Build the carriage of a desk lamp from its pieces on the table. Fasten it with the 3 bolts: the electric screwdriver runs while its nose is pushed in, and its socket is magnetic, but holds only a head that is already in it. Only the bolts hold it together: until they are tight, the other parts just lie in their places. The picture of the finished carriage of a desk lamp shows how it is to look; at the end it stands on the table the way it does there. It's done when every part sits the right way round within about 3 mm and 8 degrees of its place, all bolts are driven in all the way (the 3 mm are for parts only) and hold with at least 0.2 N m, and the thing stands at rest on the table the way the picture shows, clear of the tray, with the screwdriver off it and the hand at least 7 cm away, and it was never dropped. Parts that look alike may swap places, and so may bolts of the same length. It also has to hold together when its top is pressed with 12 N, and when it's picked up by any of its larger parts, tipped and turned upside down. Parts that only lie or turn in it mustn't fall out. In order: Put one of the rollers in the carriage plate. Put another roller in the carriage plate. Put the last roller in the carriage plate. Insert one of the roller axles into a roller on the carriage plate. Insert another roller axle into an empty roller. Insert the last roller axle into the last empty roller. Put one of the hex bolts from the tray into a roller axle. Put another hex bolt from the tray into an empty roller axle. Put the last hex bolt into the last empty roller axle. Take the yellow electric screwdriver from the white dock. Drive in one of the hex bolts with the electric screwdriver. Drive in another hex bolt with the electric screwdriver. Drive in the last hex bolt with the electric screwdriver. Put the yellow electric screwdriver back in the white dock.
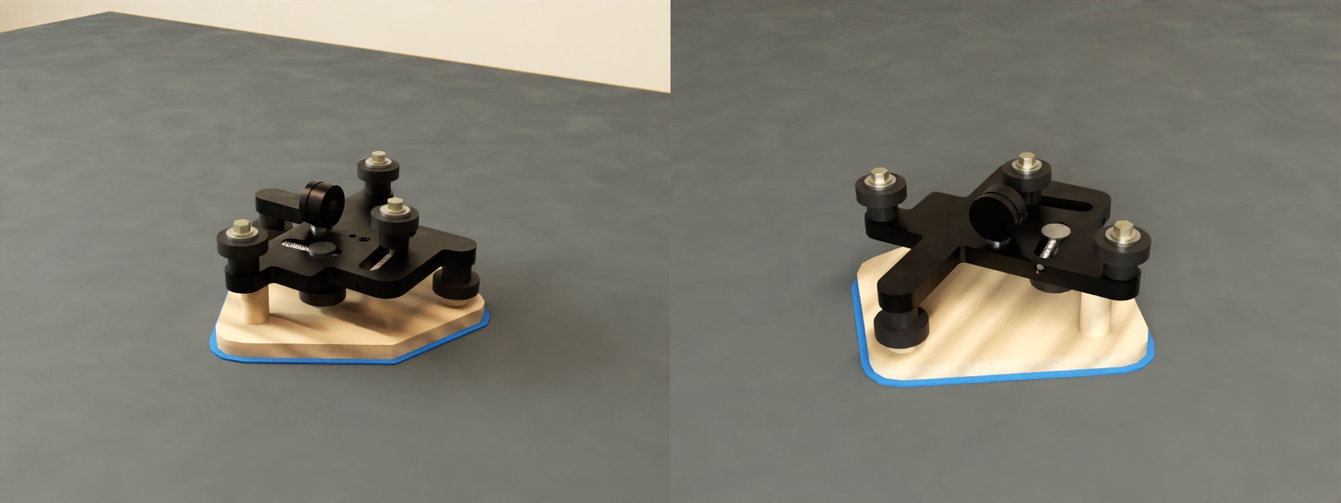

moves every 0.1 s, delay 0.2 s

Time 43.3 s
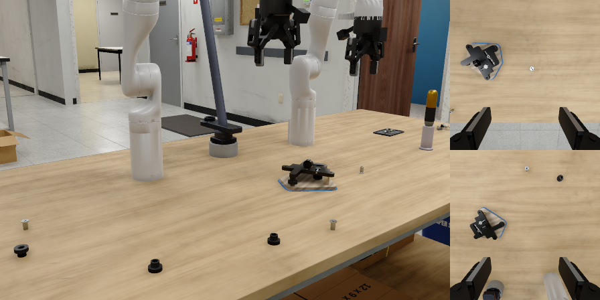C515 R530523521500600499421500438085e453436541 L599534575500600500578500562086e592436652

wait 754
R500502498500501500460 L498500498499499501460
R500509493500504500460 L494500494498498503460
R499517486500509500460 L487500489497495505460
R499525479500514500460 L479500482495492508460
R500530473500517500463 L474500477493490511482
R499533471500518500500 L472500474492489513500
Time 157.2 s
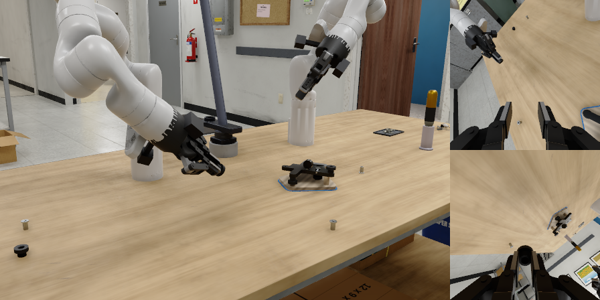C515 R495568470562562549491445583015e420472490 L547537528440564452491554584036e607446632

R519485525512501483500 L488492491495500507500
R519485524512501484500 L490499493497500504500
R518485524512500484500 L492502495
R518484524512499484500 L496502496
R518485524513500484500 L498501498
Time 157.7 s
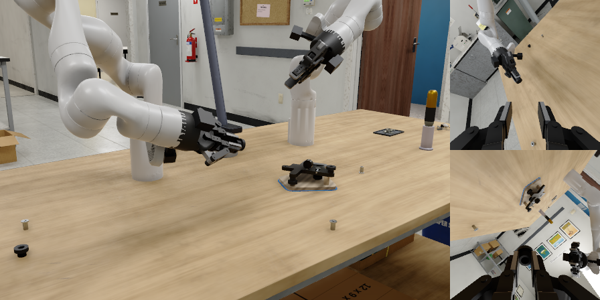C515 R506560484575530559473433569015e411483485 L540531523432551447484561578036e616450630

R518485525512500484500e494530488 L499500499
R517484524512500484500
R518484523512500485500
R518484524512500485500
R518484525512500484500
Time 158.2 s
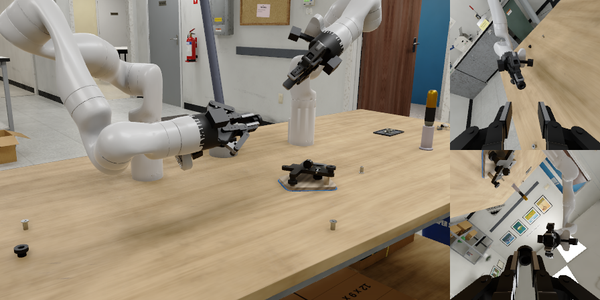C515 R515551497578493562452430553015e407499479 L540532522432551447484561578036e616451629

R518485525512500485500
R518486524512500486500
R516487520510501488500
R514488517507501491500
R511491512504500494500
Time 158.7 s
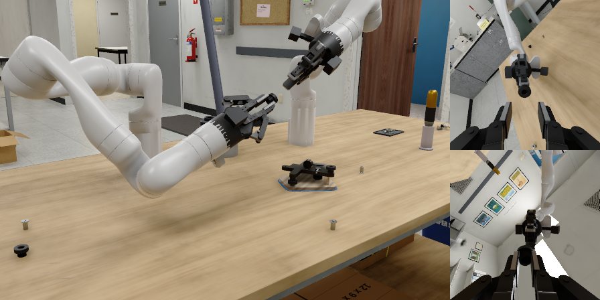C515 R525543510572459556434435538015e408521472 L540532522432551447484561578036e616451628

R509493509
R506496505
R504497503
R501498501
R500499501
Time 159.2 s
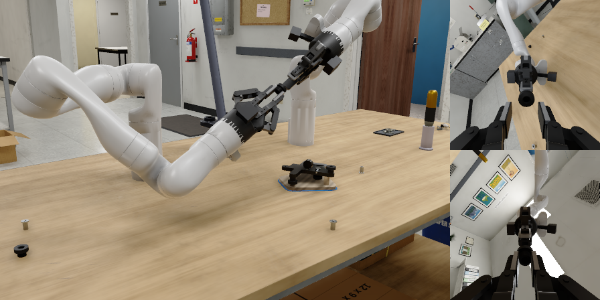C515 R530539516569451554429439535015e413530469 L540532522432551447484561578036e616451628

hold
R500500500
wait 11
L497502499
L493504497
L491506496500500501500
L493505495
